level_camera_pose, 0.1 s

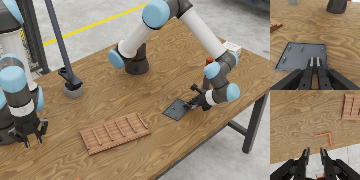R -383 839 766, 0 100 -1, 91 0 42, 30. L 247 1109 1248, -63 64 43, 56 0 83, 6. Camera 1140, -2 63 78, 100 2 0
R404710442500600499591500542030 L562777562437564543556500583006

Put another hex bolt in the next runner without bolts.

L560772561438566542555498584000
